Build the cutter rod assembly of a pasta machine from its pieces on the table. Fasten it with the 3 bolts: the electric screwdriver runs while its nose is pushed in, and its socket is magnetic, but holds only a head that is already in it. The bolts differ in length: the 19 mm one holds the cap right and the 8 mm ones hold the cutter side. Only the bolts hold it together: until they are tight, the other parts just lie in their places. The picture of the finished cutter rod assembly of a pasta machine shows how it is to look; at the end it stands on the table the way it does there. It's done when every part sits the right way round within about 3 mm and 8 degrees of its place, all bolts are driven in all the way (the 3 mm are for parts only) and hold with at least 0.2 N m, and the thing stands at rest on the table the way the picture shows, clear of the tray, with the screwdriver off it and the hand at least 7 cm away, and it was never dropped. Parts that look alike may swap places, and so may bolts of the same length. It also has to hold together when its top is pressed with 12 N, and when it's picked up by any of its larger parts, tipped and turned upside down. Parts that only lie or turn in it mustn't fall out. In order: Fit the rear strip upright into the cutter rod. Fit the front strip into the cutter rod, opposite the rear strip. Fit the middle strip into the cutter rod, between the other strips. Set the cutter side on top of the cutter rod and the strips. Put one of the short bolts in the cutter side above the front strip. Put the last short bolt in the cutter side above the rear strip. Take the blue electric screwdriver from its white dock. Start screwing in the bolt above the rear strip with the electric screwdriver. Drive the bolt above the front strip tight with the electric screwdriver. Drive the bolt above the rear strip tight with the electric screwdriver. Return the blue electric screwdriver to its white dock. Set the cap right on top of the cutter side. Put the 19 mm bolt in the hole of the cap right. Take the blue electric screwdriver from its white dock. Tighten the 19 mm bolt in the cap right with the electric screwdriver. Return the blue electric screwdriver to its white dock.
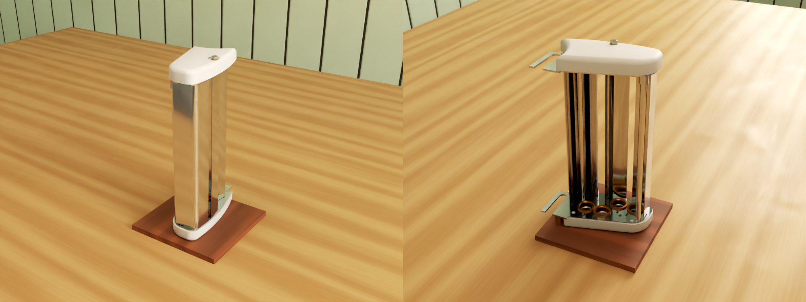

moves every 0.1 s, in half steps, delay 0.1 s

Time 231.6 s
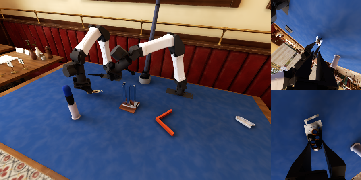C535 R426626426500596471537473411039 L461604428431568524518548414015

R535424489426466501500 L481510502
R538428494427464507500
R537434499428462514500 L498502502502500498500
R534442505433464517500
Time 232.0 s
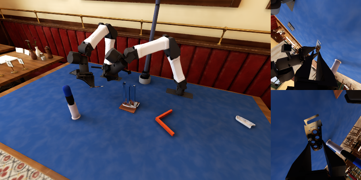C535 R433612425510574433553439441039 L458605428432568527521553418015

R525454505445470517500
R518468504462480515500
R508482500478488510500
hold
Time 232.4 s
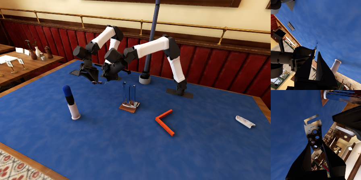C535 R437605427517552416567432471039 L458605428432568527521553418015

hold
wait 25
L499504504
L491512506504500501500
L484518507
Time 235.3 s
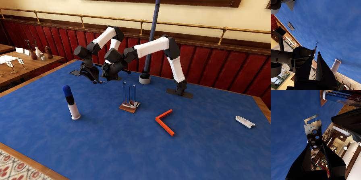C535 R437605427517551416568432473039 L458605428432568527521554418015

L478522506502500502500
L478524508
L476522507
L478516506
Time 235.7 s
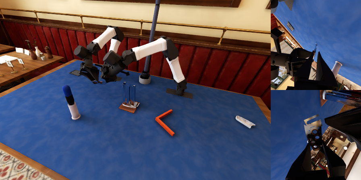C535 R437605427517551416568432473039 L454609429431567528520555419015

L485510503
hold
hold
hold
